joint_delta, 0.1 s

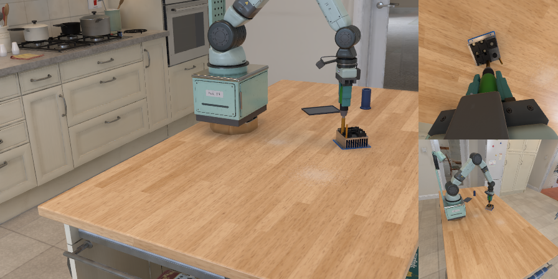R joints -3 38 -1 111 1 31 -30, 454 -8 162, 0 0 -100, 53 -85 0, 35. Camera 955 -1665 642, -51 79 -34, 85 53 -4

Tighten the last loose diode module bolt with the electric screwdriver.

R499504499501499495501490
